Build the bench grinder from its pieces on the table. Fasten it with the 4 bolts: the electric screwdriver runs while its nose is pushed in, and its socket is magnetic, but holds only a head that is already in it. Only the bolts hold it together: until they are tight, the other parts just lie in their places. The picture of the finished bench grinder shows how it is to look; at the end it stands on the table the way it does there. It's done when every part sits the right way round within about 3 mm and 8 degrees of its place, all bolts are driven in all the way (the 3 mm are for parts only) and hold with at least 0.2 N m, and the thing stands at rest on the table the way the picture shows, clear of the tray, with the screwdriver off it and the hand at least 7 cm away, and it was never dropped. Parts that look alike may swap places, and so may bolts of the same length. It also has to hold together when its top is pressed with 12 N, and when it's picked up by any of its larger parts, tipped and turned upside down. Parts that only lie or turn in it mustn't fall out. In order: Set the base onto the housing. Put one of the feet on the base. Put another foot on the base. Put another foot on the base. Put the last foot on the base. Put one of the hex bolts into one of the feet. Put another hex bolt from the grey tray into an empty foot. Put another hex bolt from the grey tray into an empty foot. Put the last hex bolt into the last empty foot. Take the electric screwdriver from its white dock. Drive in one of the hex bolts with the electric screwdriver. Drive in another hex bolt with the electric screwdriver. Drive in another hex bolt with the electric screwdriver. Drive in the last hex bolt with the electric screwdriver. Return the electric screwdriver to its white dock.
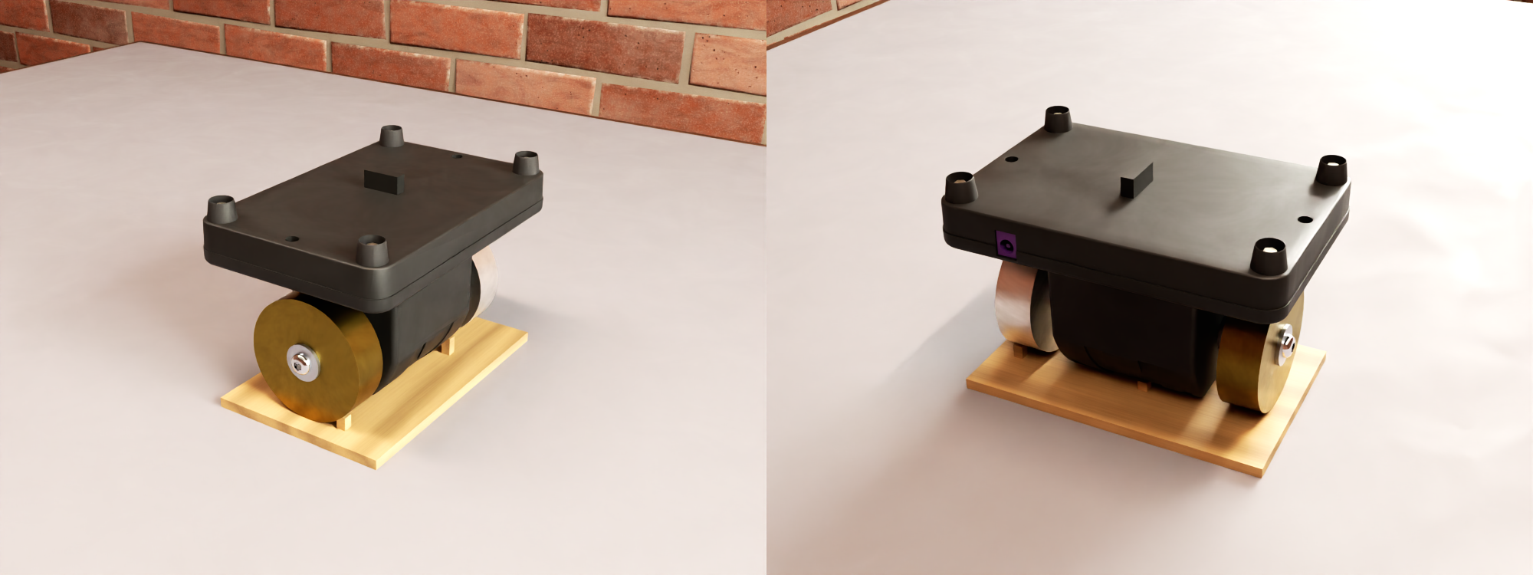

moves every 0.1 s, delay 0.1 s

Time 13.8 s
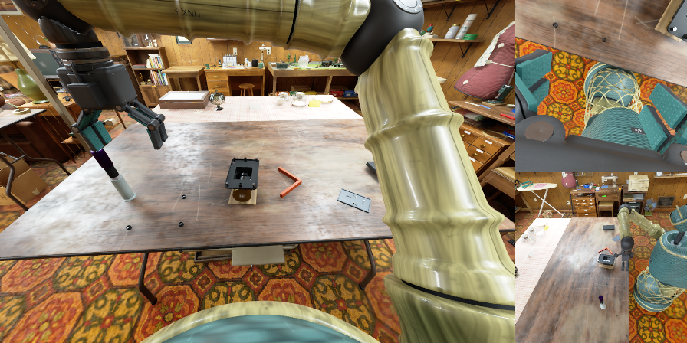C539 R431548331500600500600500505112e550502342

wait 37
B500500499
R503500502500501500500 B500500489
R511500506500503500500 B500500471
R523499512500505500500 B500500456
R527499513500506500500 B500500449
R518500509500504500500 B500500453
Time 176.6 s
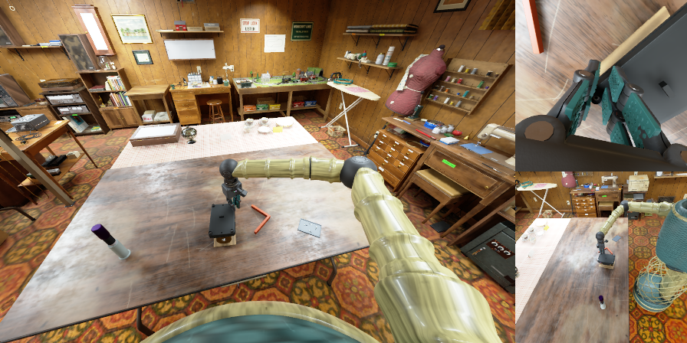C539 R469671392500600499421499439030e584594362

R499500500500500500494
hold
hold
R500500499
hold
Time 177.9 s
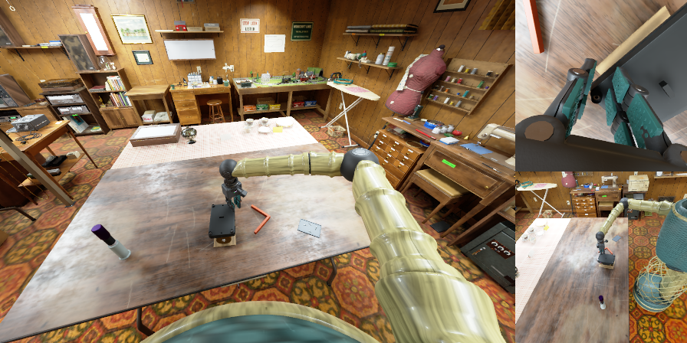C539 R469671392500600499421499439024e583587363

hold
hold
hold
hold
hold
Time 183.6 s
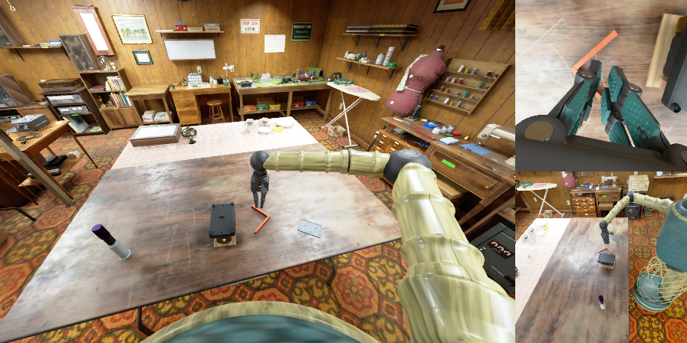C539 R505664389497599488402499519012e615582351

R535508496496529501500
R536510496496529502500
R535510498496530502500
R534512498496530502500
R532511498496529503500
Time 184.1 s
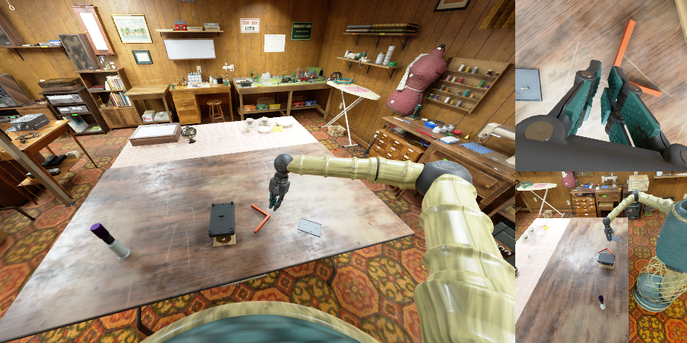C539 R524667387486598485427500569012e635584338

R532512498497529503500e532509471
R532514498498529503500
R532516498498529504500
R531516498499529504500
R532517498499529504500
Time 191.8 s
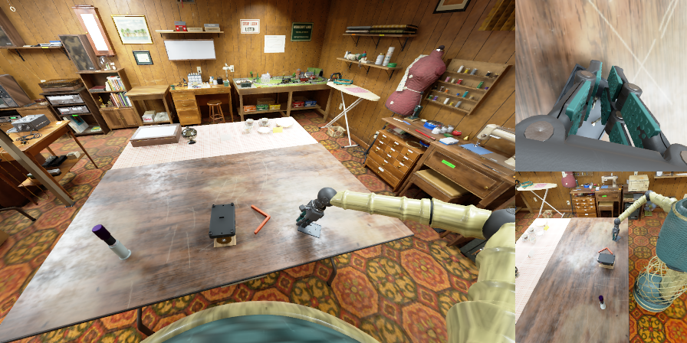C539 R558698384466594506517500598012e661597308

hold
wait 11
R500500500500500500494
R500500500500500500494
R500500500500500500494
hold
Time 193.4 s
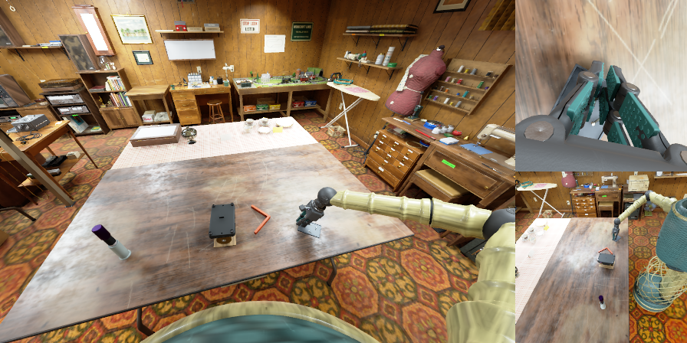C539 R558698384466594506517500598006e661597307

hold
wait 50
Re465395553
hold
hold
R513504502
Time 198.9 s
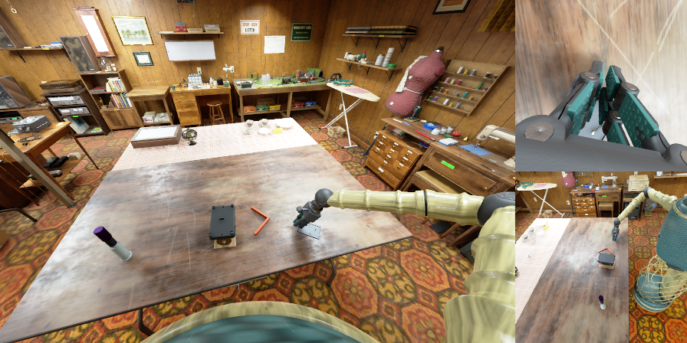C539 R554701383464593505516501599007e657589314

hold
hold
hold
hold
hold
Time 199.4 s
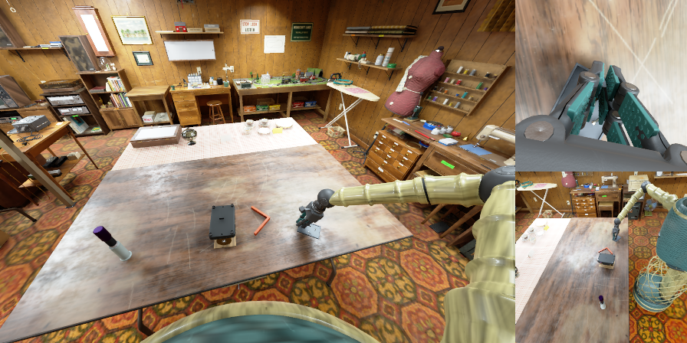C539 R558700384466594506518500598006e652573321

hold
hold
hold
hold
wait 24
R500497500
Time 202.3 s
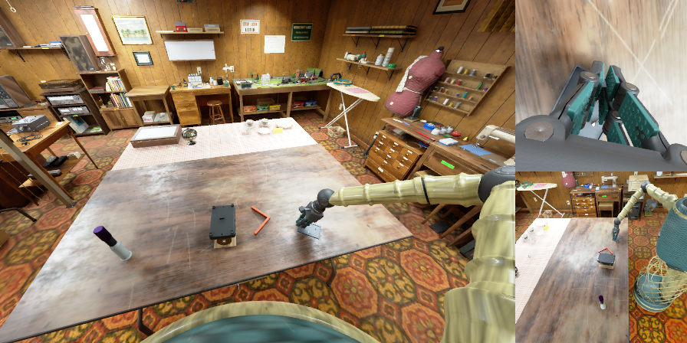C539 R558700384466594506517500598006e652573321

R500492500
R499485500
R496475500500499501500
R490466500500498502500
R480460502501495504500
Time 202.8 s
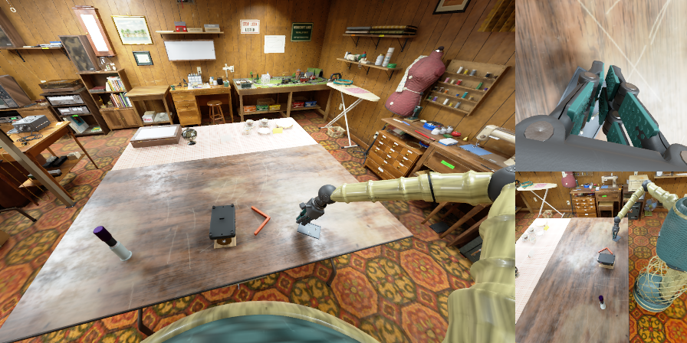C539 R557692384465593506517500599006e654570319

R471461503501492506500
R462464505500490509500
R457469505500488511500
R454474507500488511500e489511514
R452478508499488511500
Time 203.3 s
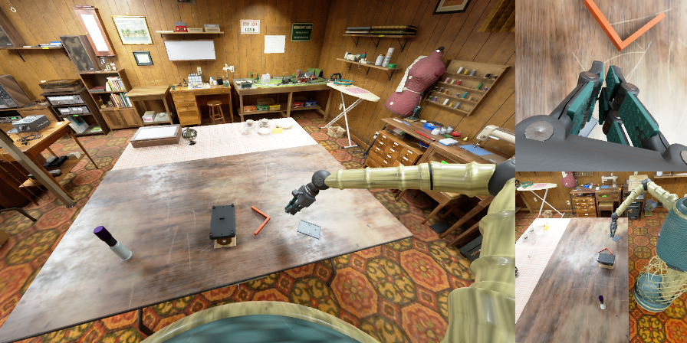C539 R536671387449586499497500600006e651568322

R450482508499488512500
R448484507499488512500
R447486506498488512500
R448488505497487512500
R448491505497488511500
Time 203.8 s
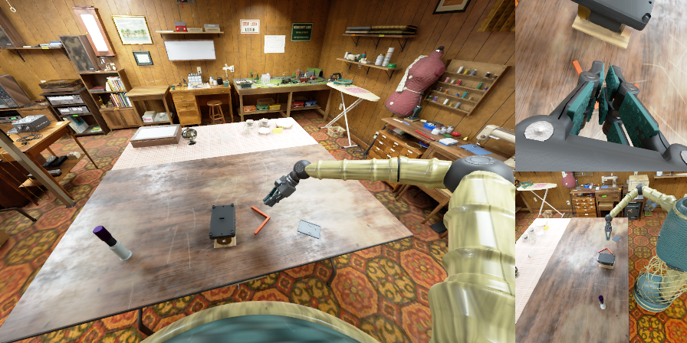C539 R508662390435574481473501596006e637577336

R448492506497488511500
R449493506496488511500e464531524
R450495506496489511500
R450499506496490510500
R451503506496491508500
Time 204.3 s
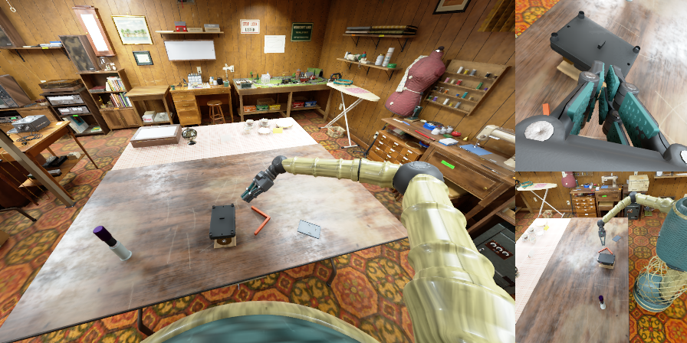C539 R483659393429560463454500589006e621589347

R455506504498494505500
R464507502499497503500
R477507501
R490507500
R497504500
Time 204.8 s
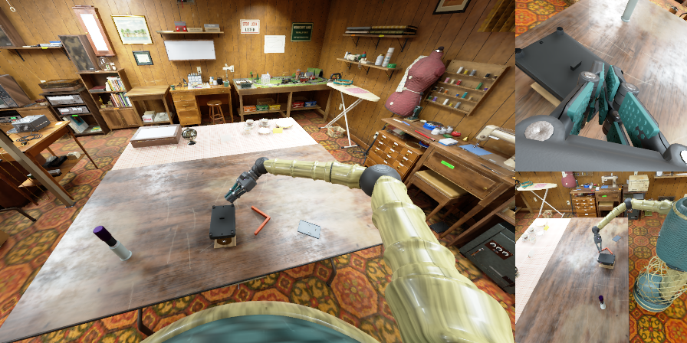C539 R464662395428553455447500585006e602598356

hold
hold
hold
hold
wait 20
R501500500497500505500
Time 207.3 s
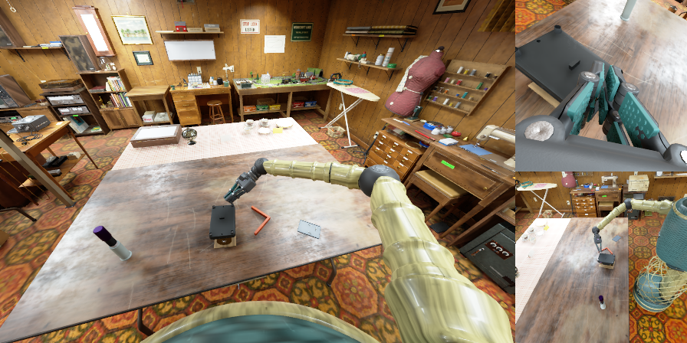C539 R464663395428553456447500585006e601599356

R503500501493500511500
R504502502491500514500
R504503503490500514500
R504503502490500515500
R504502502491500515500
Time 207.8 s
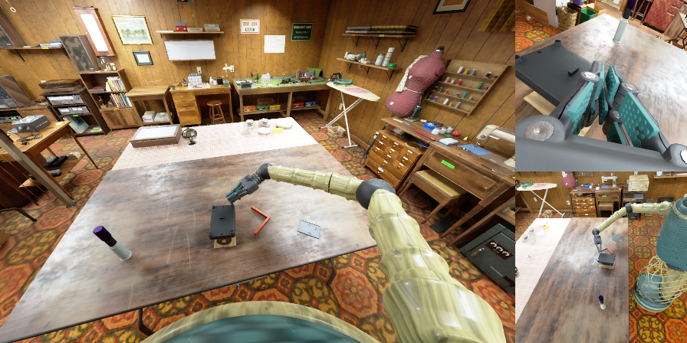C539 R466663397418528449447500585006e602615351

R504503502491500515500
R504504502490500515500
R504505502490500515500
R504504502491500515500
R504504502491500515500
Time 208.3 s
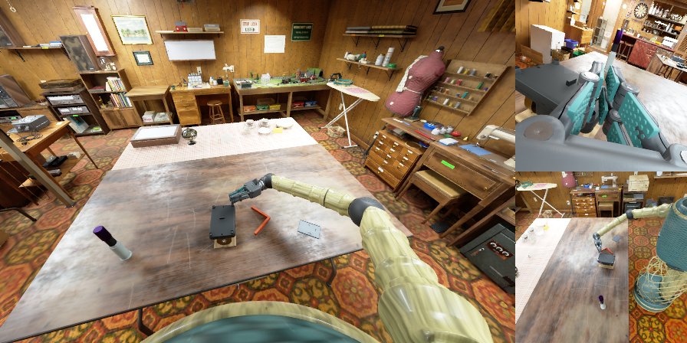C539 R468665398415499447447501585006e599629347

R504506502491500514500
R503507501493500510500
R500506500
R500503500
hold
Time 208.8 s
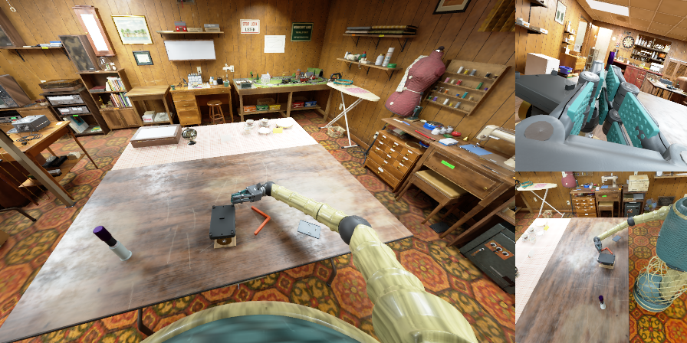C539 R470668399417479448447501585006e592647339

hold
hold
R499500499e499503497
hold
hold
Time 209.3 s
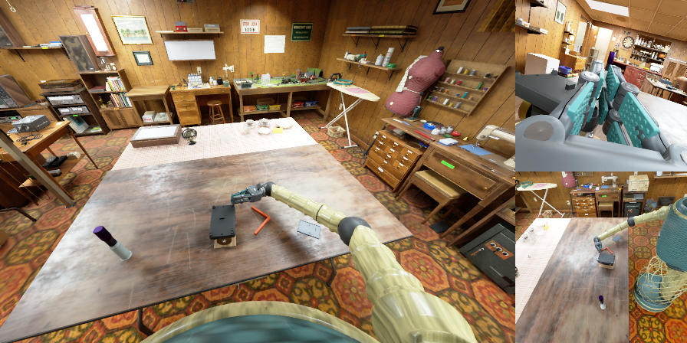C539 R470668399417479448447501585006e592649339

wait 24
R500500500
R501501500
hold
R500502500
R500502500
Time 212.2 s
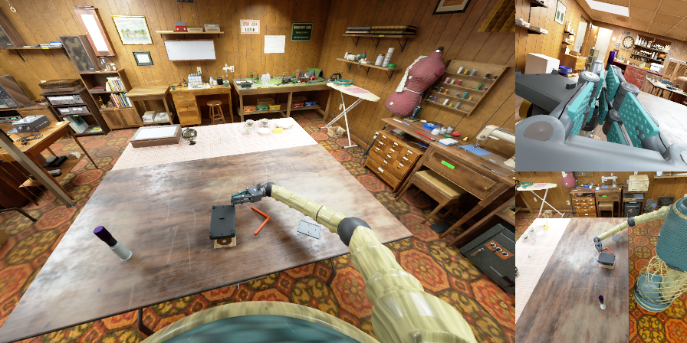C539 R470668399417479448447501585006e592649339

R499503500
R499503499
R500503499
R500502500
R500502500
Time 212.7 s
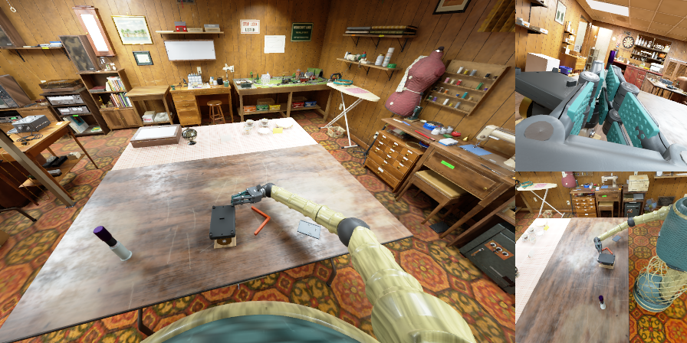C539 R470670399417479448447501585006e591649339

R500502500
hold
hold
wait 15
R500500499500500500505
hold
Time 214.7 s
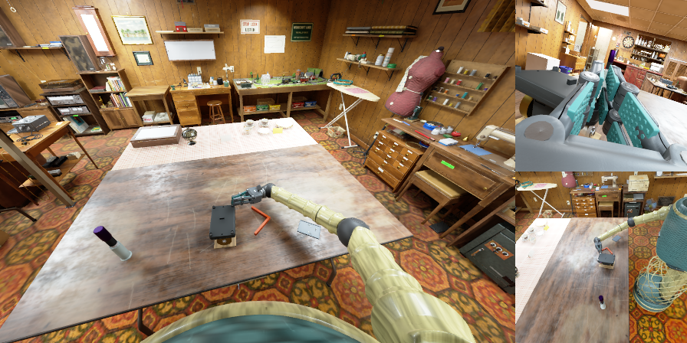C539 R470671399417479448447501585006e591649338

R499500500500500500505
hold
hold
hold
hold
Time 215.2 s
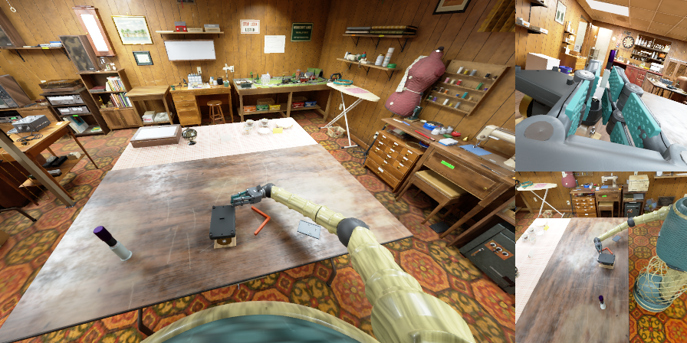C539 R470671399417479448447501585014e591650338

hold
hold
hold
hold
hold
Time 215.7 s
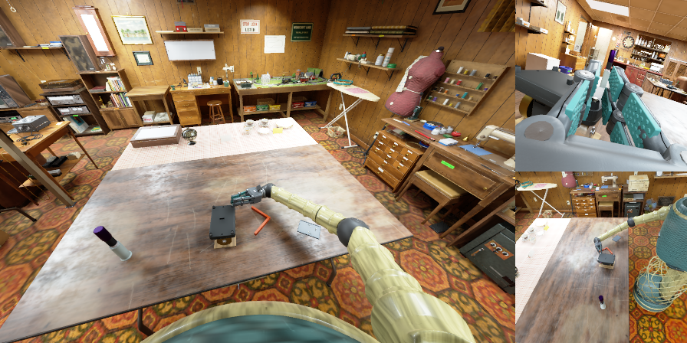C539 R470671399417479448447501585014e591650338

hold
hold
hold
hold
hold
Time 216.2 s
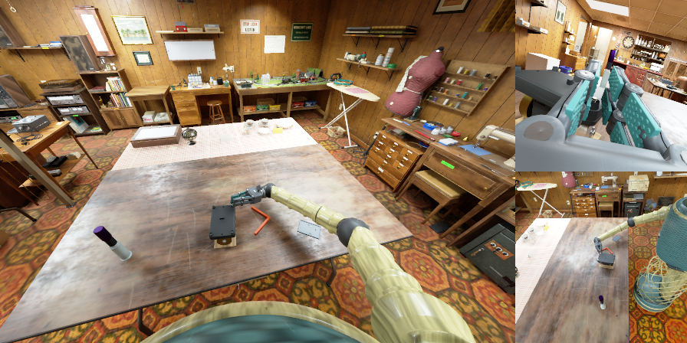C539 R470671399417479448447501585014e591650338

hold
hold
hold
hold
hold
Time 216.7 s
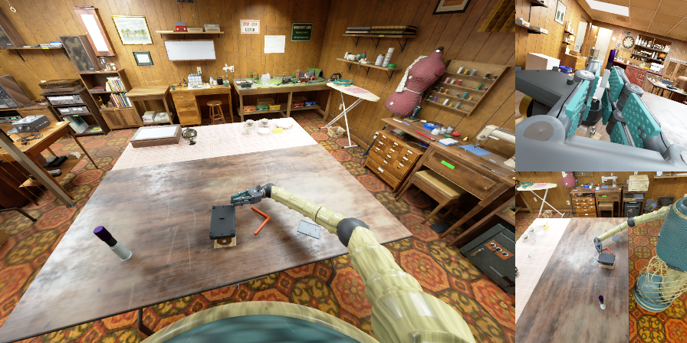C539 R470671399417479448447501585014e591650338

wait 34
R501498500
R502494501e503501498
R506488502501500499500e506502496
R513480502502500497500e512502493
R522476501504500493503e522500491
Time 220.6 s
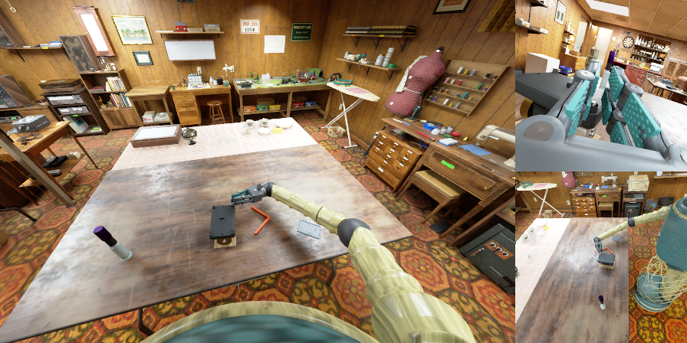C539 R472667399417480448447501585014e594650337

R533480498509500486500e537491491
R540487495513500480495
R544493493515500477500
R544499492515499476500e548457497
R543503493515499475500
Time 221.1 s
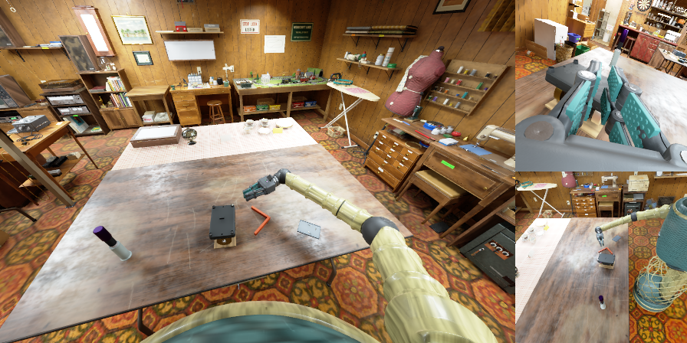C539 R491659397416518448448500585012e618635334

R541505494516498476500
R540506493516494477500
R538506493515489478500e516466503
R534506494515484480500
R531507494514481483500
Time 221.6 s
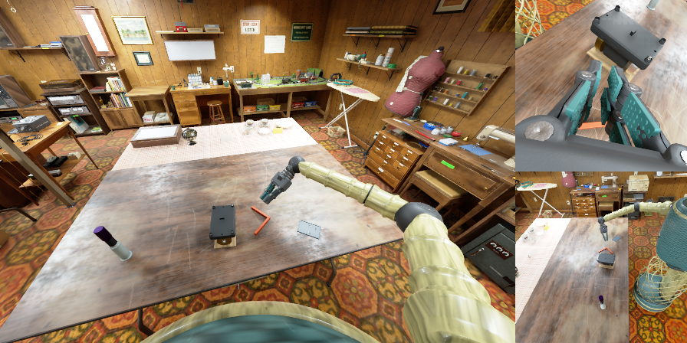C539 R511662394436561453441499581012e631619333

R530507494514479485500e503471508
R529507494515478487500
R528507494516477488500
R528509494515477490500
R530510494513475493500
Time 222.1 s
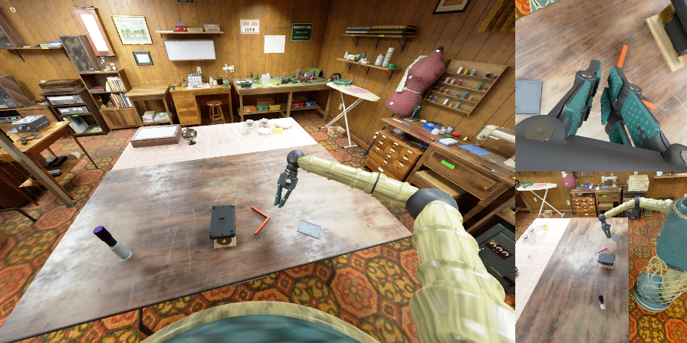C539 R530667390476588459413499549012e635604335

R532511493511473495500e511494492
R533512492507472497500
R534513491503472499500
R534515491500472500500
R534517492500471500500e510501490
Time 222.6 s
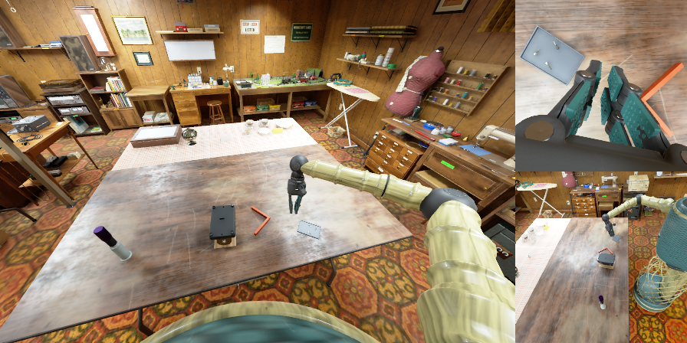C539 R546673386497594467400499506012e640602330

R534519492500471499500
R532520492500471499500
R532522492500471499500
R531525492500474500500e512504487
R526527493500482500500
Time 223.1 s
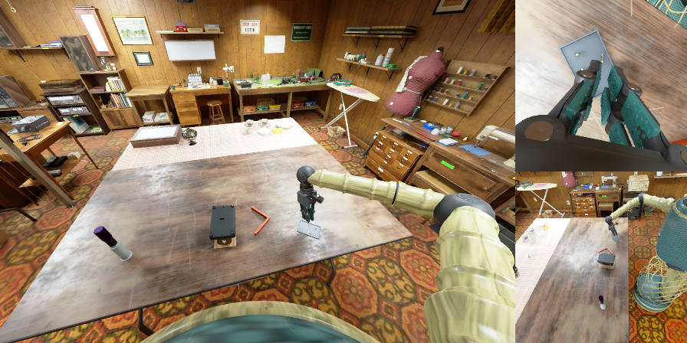C539 R565684382516594470412500452012e646601325

R519526495500489500500
R509519498500494500500
R503511500
R500504500
hold
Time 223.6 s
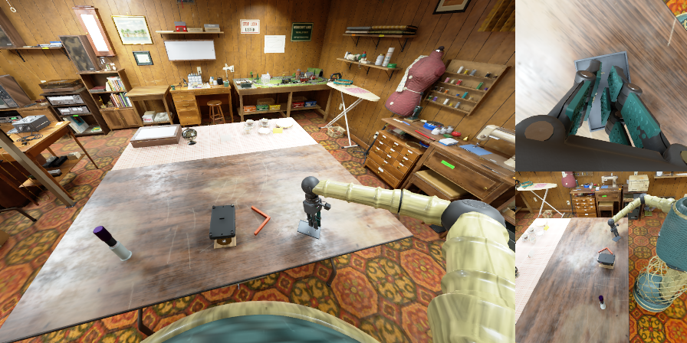C539 R574695380521594474423499436012e649604321

hold
hold
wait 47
R499501500
R499503499500499499500
R499505499
